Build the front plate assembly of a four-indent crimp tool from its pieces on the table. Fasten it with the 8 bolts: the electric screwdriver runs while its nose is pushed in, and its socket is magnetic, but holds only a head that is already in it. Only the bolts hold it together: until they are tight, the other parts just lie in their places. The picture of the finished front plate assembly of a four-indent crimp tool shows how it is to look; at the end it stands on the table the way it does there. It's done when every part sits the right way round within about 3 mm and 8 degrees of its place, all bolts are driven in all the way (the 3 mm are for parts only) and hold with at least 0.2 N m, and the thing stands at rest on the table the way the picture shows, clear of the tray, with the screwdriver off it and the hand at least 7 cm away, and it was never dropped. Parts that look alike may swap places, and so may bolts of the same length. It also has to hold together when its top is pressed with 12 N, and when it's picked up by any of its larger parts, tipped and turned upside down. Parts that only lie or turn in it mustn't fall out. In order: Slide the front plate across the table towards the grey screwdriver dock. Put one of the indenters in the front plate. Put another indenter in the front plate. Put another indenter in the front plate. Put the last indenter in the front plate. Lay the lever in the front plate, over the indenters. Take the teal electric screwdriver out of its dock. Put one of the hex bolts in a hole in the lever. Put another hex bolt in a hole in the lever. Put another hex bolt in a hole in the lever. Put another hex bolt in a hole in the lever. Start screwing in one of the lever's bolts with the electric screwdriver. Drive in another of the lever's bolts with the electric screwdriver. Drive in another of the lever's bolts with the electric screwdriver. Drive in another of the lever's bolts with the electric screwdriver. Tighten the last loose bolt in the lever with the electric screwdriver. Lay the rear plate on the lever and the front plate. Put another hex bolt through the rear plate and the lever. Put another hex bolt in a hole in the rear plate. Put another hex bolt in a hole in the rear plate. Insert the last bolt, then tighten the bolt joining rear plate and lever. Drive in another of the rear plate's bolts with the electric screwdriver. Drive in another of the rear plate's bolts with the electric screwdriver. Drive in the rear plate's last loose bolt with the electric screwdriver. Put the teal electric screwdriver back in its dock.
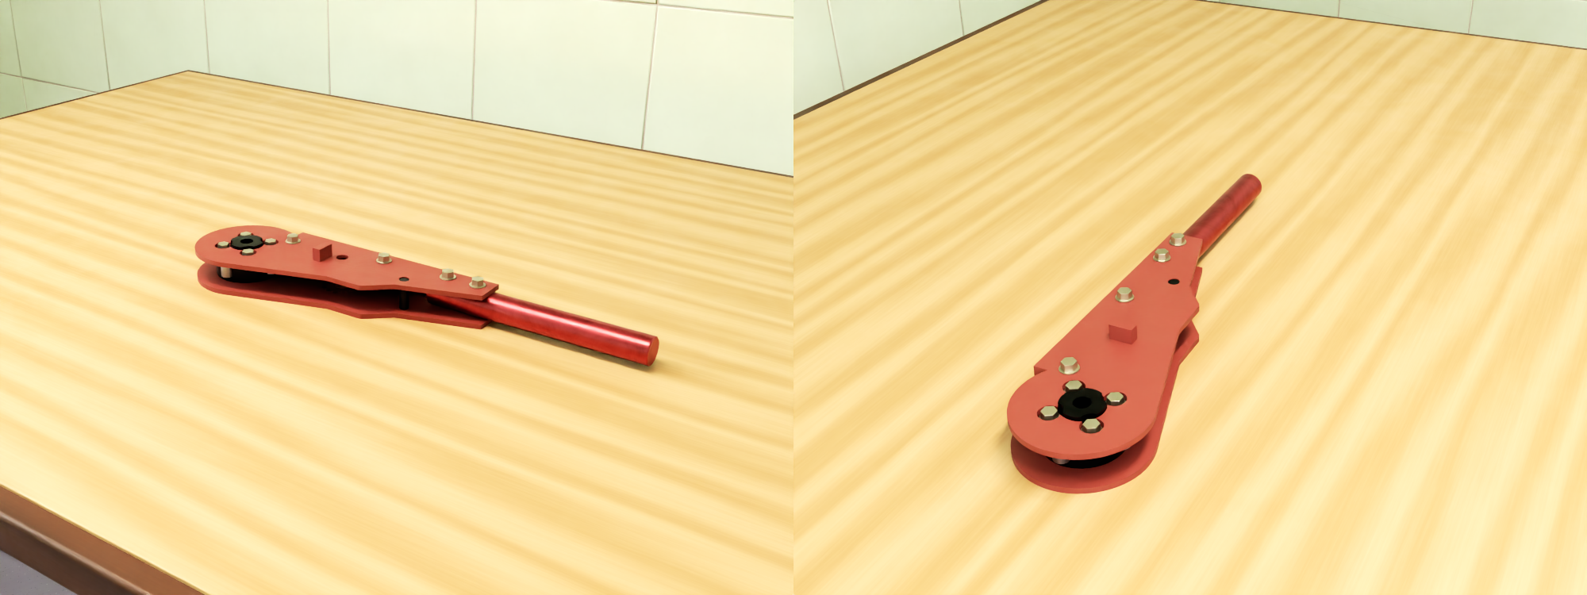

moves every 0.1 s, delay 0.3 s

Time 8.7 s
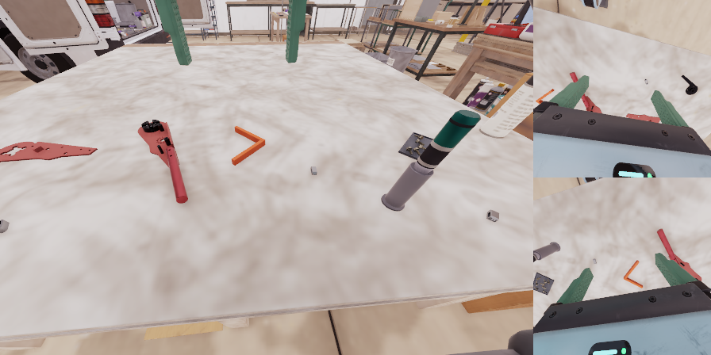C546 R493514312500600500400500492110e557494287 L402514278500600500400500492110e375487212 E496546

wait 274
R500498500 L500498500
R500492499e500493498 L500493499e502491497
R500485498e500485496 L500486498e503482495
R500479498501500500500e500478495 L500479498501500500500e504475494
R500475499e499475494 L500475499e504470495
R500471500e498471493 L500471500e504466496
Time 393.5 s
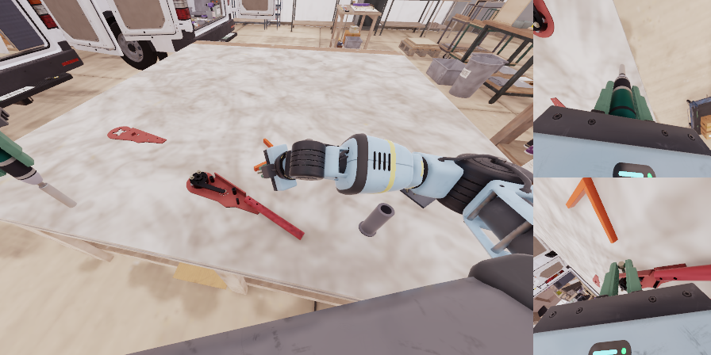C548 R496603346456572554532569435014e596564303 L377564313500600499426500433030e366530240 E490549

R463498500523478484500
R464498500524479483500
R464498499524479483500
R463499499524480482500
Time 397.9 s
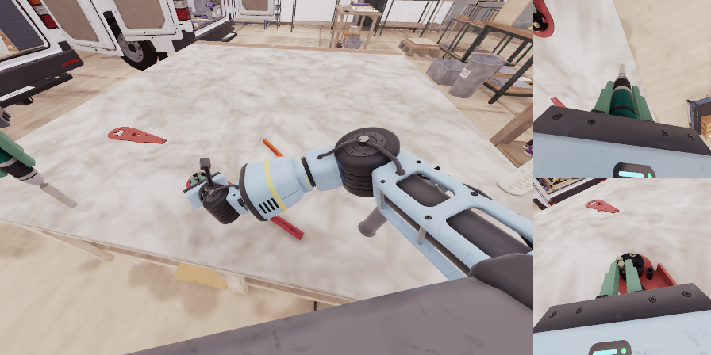C548 R444612346441541570576499564014e546556308 L377564313500600499426500433030e366530240 E490549

R500501500
R500502500
R500503500
R500503500
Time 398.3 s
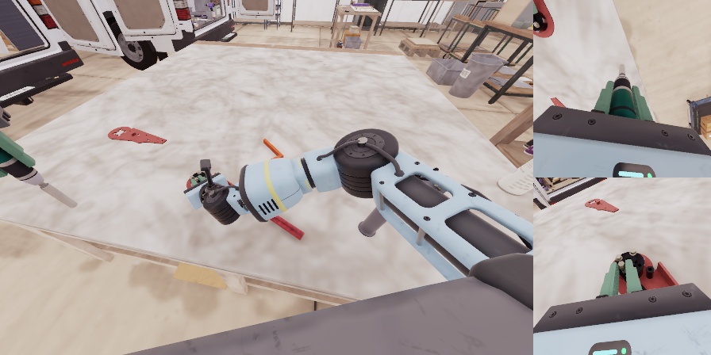C548 R444612346441541570576499564014e546556308 L377564313500600499426500433030e366530240 E490549

R500502500
hold
hold
hold
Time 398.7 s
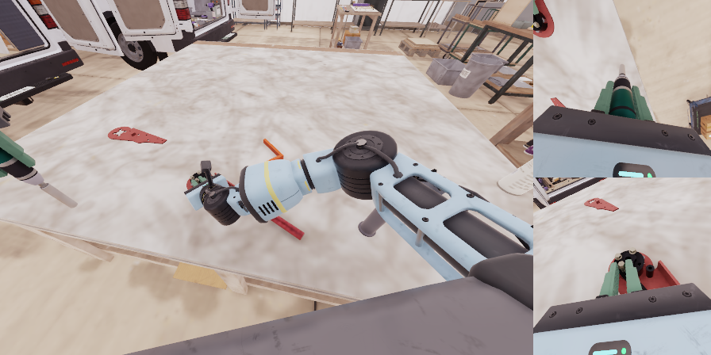C548 R444613346441541570576499564014e545557308 L377564313500600499426500433030e366530240 E490549

hold
hold
R500500500500500500514
R500500500500500500506
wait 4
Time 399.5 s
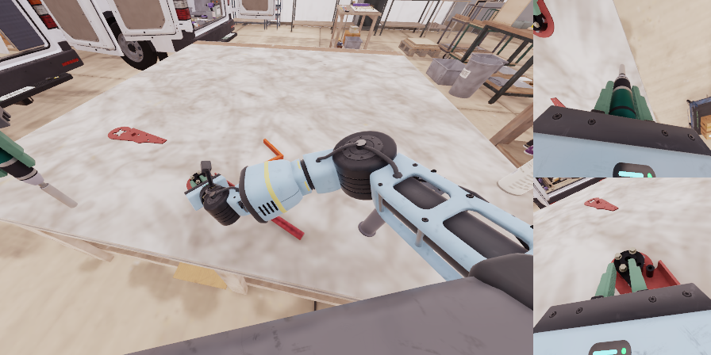C548 R444613346441541570576499564022e545557308 L377564313500600499426500433030e366530240 E490549

hold
hold
hold
hold
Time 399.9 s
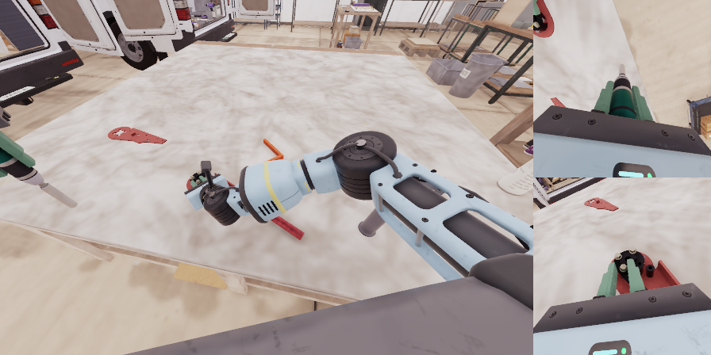C548 R444613346441541570576499564020e545557308 L377564313500600499426500433030e366530240 E490549

hold
hold
hold
hold
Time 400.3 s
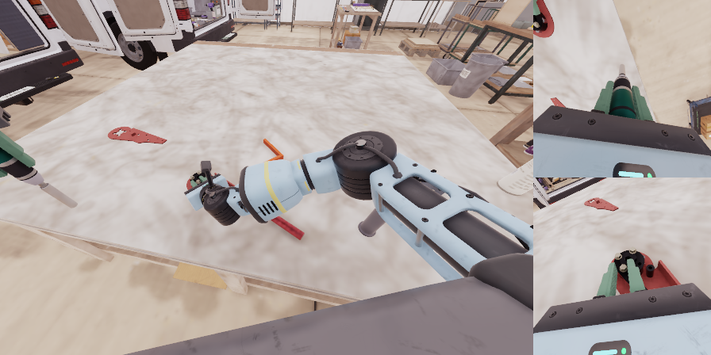C548 R444613346441541570576499564020e545557308 L377564313500600499426500433030e366530240 E490549

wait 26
R502496497
R506489493
R507483494493502501500
R505480496484505502500
R512481497479506503500
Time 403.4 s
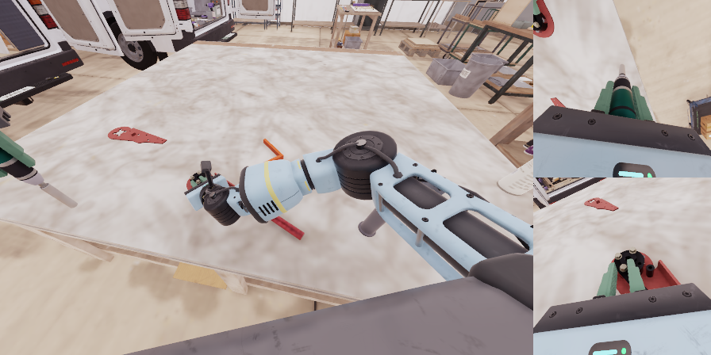C548 R444613345441541570576499565020e546557308 L377564313500600499426500433030e366530240 E490549

R526485498479506503500
R540491499483505502500e538479506
R547497499487504501500
R550501499488504500500
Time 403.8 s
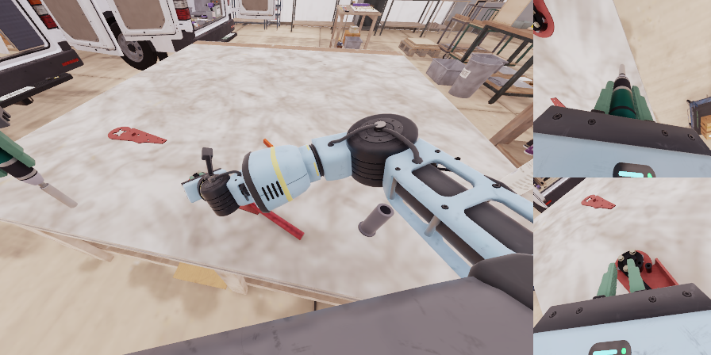C548 R448605343444552564580514559020e551549310 L377564313500600499426500433030e366530240 E490549

R551504499488504500500
R551503500489505500500
R552503500489505500500
R551502500489505500500
